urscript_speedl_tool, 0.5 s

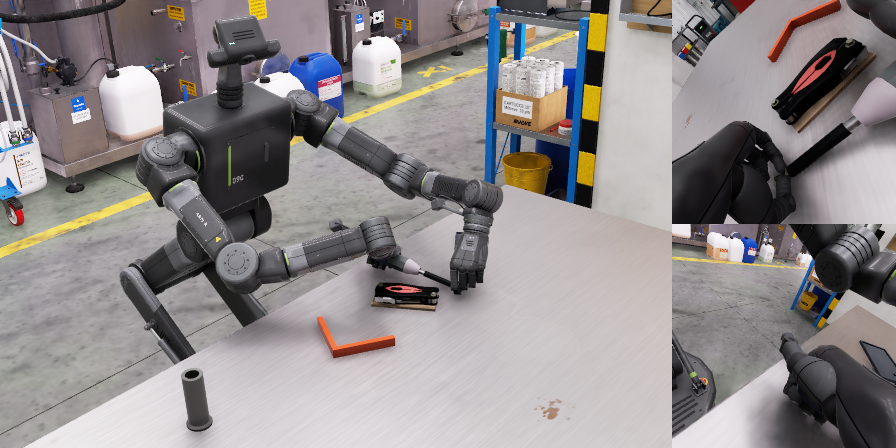R 29 975 1739, -21 95 22, 36 -13 92, 0, tips 55 100 78, 21 41 78, 5 39 78, -11 37 77, -29 50 79. L 234 976 1629, 0 100 0, 42 0 91, 0, tips 16 -38 105, 19 -57 107, 7 -45 63, -10 -43 56, -22 -41 51. Base. Camera 973, -2 44 90, 100 5 0

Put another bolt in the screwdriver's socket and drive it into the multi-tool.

speedl(in_tool([0.000, 0.001, 0.000, 0.00, 0.00, 0.00]), a=5) # right
rq_move(255) # right
set_thumb([0.000, 0.000, 0.000]) # right
set_index([0.000, 0.000, 0.000]) # right
set_middle([0.000, 0.000, 0.000]) # right
set_ring([0.000, 0.000, 0.000]) # right
set_little([0.000, 0.000, 0.000]) # right
speedl(in_tool([0.000, 0.000, 0.000, 0.00, 0.00, 0.00]), a=5) # left
rq_move(239) # left
set_thumb([0.002, 0.011, 0.001]) # left
set_index([-0.001, -0.008, 0.000]) # left
set_middle([0.000, 0.002, 0.019]) # left
set_ring([0.001, 0.004, 0.015]) # left
set_little([0.001, 0.004, 0.014]) # left
set_base([0.000, 0.000, 0.000])
